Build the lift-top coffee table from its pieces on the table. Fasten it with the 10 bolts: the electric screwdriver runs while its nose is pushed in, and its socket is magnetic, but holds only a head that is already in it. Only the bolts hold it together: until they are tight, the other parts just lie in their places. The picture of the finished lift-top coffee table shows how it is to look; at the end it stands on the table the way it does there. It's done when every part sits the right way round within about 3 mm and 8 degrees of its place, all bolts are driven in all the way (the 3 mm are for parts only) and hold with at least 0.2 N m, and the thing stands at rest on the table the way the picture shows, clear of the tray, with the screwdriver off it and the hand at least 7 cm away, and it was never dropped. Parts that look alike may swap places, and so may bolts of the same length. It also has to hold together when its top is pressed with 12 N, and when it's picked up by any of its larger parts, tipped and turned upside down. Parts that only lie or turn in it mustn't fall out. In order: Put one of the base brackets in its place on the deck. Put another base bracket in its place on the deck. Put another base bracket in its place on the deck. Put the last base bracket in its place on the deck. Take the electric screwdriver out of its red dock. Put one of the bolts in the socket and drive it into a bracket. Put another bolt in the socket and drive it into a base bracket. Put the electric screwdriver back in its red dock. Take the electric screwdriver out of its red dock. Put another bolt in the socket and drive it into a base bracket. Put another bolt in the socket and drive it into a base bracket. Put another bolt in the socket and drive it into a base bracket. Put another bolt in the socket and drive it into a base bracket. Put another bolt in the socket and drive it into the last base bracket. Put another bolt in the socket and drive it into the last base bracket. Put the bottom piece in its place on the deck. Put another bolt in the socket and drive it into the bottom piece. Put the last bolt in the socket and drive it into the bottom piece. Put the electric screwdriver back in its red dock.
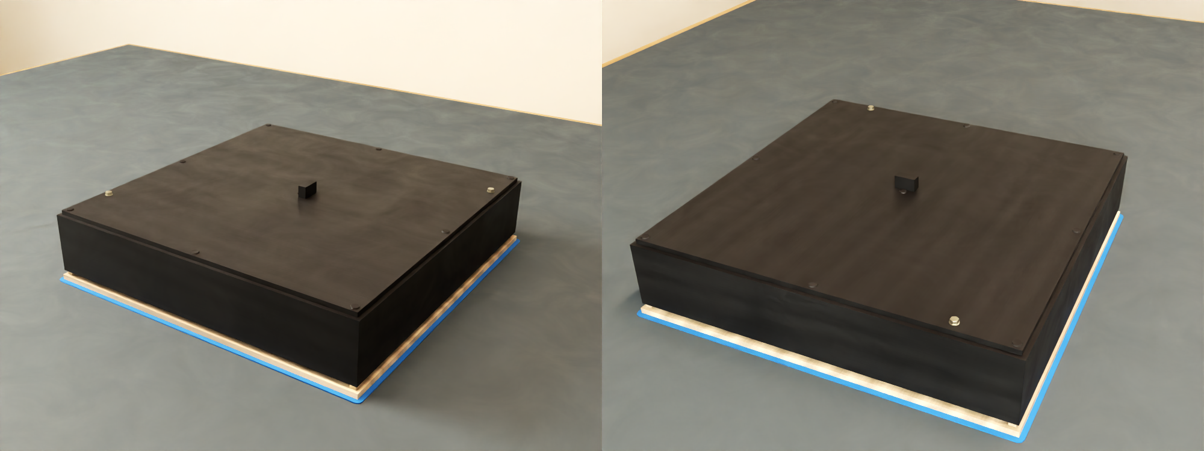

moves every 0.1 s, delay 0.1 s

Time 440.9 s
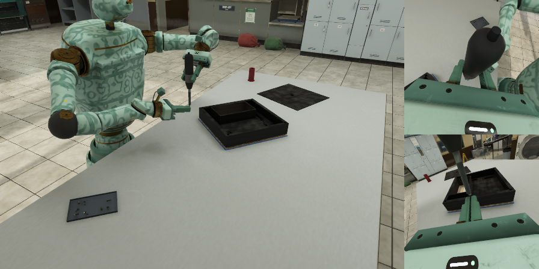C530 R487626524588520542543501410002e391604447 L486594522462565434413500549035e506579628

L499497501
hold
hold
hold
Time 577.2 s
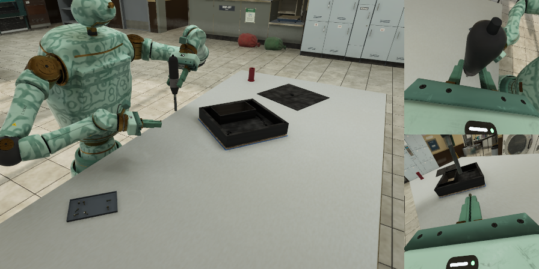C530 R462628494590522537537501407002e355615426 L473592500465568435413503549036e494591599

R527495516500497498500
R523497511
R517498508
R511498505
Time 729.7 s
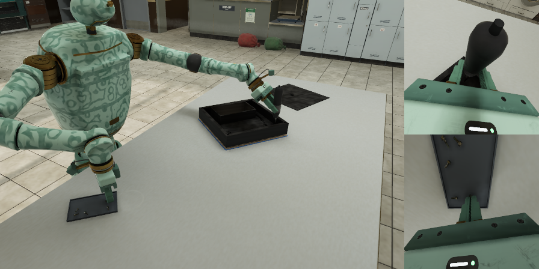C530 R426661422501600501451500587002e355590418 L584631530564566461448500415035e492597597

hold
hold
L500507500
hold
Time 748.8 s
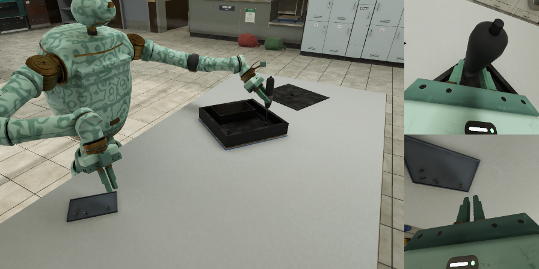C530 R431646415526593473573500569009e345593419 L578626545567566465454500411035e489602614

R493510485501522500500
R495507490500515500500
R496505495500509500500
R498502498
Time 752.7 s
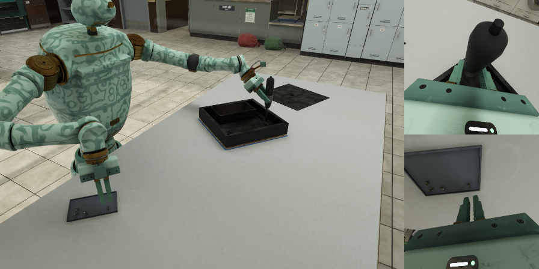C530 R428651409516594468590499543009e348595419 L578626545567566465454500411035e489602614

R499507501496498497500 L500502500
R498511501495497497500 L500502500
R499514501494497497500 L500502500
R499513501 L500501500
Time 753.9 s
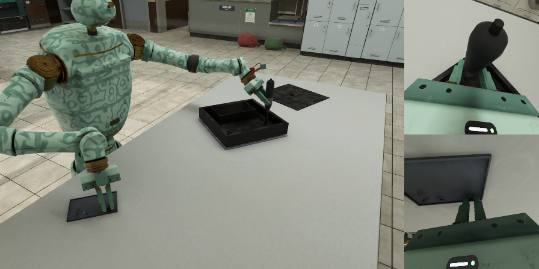C530 R428660409521589461588499547012e346598420 L578628545567566465454500411035e489603614

hold
R498499502 L499499499
R498499503502500501500 L501499499
R497500503508500504500 L500498501
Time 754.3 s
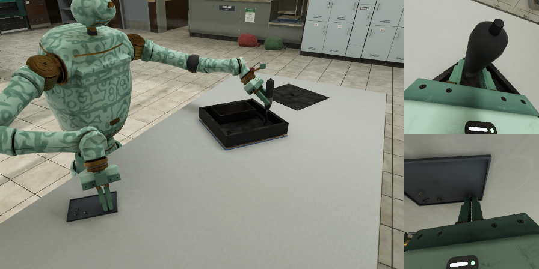C530 R428660410521590461588499547005e346598420 L578628545567566465454500411035e489603614

R498501503513500507500 L499498502
R498501503517500509500 L498498501
R498501503519500510500e515497498 L498498499
R498500503519500510500 L500498499
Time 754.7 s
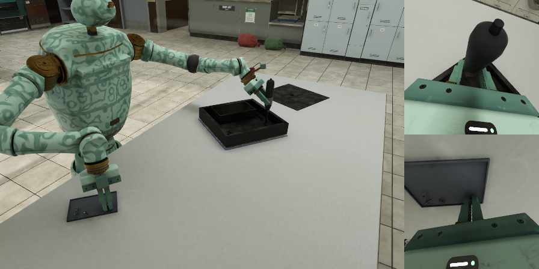C530 R427660411512597478588500547005e349598420 L578628545567566465454500411035e489603614

R499500503515500508500 L501498500
R500500501508500504500 L499498502
R500500499 L497498502
R499501499 L498499501
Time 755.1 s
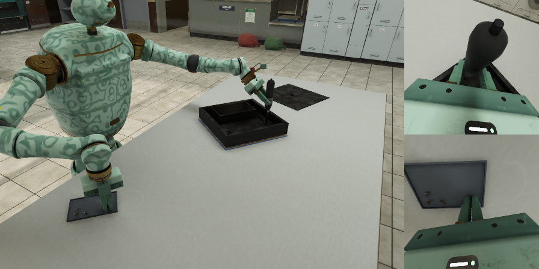C530 R427661412501600499588499547005e355598419 L578628545566566465454500411035e489602614

R499502500 L500499500
L500499499
R499502500500500500495
hold
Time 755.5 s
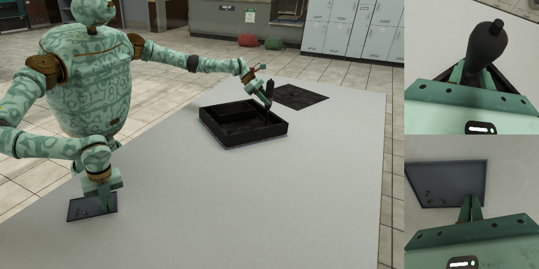C530 R427661411501600499588499547005e355598419 L578629545567566465454500411035e489603614

hold
hold
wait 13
L499500500
L499503500
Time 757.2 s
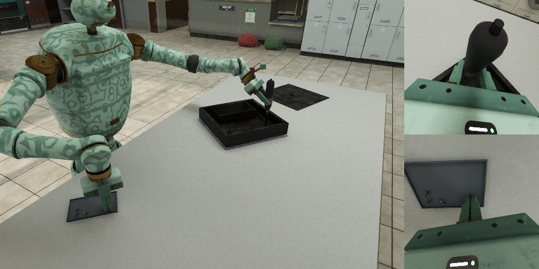C530 R427661411501600499588499547002e355598419 L578629545567566465454500411035e489603614

L499505500
L499506500
L500507500
L500506500
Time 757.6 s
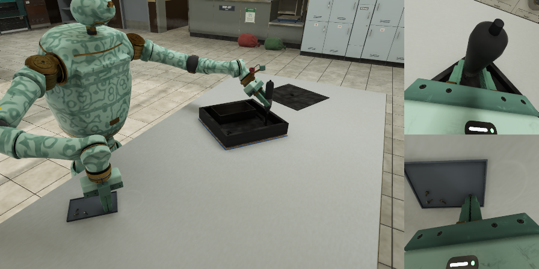C530 R427661411501600499588499547002e355598419 L578630545567565465454500411035e489603614

hold
L500506500
hold
L500506500
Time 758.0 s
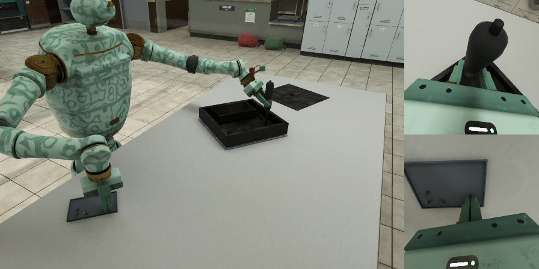C530 R427661411502600499588499547002e355598419 L578631545567565465454500411035e489604614

L500507500
hold
hold
hold
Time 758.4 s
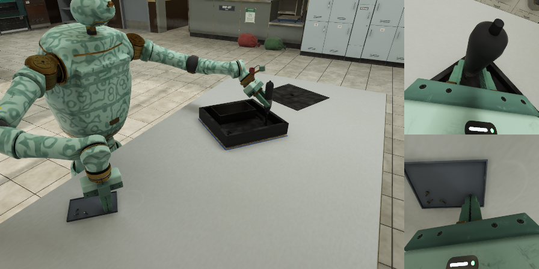C530 R427661411502600499588499547002e355598419 L578631545567565465454500411035e489604614

L500507500
hold
hold
hold
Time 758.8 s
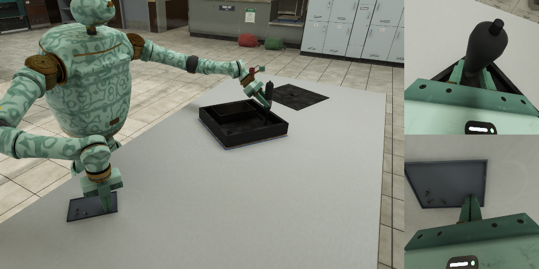C530 R427661411502600499588499547002e355598419 L578631545567565465454500411035e489604614

L500507500
hold
L500507500
hold
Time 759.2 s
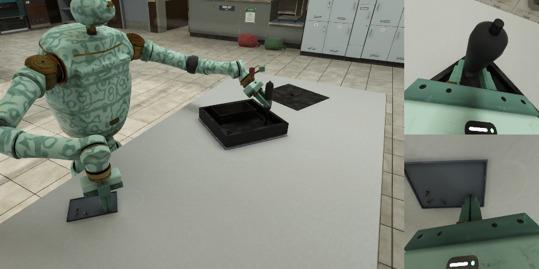C530 R427661411502600499588499547002e355598419 L578631545567565465454500411035e489604614

L500508500
hold
hold
hold
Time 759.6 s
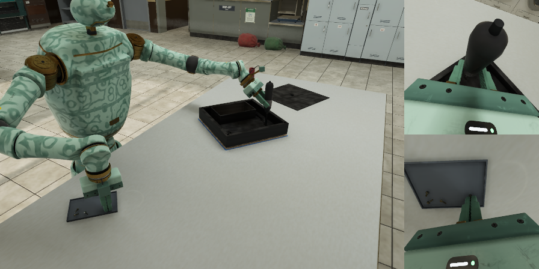C530 R427661411502600499588499547002e355598419 L578631545567565465454500411035e488604614

hold
hold
hold
hold
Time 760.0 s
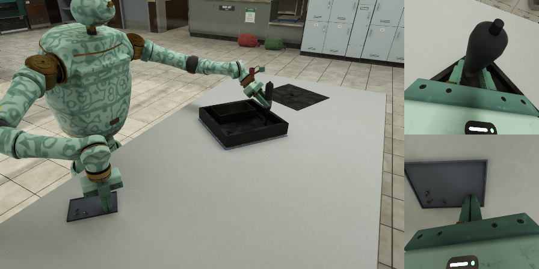C530 R427661411501600499588499547002e355598419 L578631545567565465454500411035e488604614

hold
L500507500
hold
L500508500
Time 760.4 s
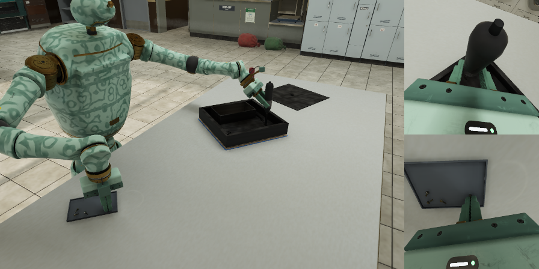C530 R427661411501600499588499547002e355598419 L578632545567565465454500411035e488604614

hold
hold
hold
hold
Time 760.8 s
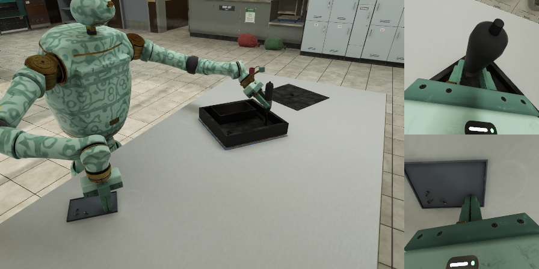C530 R427661411502600499588499547002e355598419 L578632545568565465454500411035e488604614

Le490531478
hold
hold
hold
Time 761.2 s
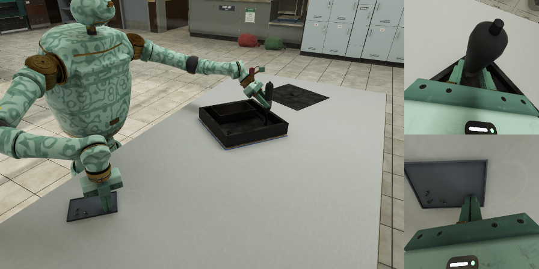C530 R427661411502600499588499547002e355598419 L578632545568565465454500411035e488604614

hold
hold
hold
hold
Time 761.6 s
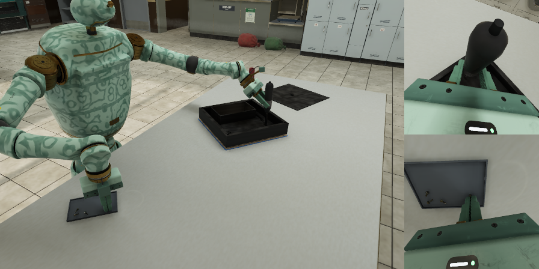C530 R427661411502600499588499547002e355598419 L578632545568565465454500411035e488604614

hold
hold
hold
hold
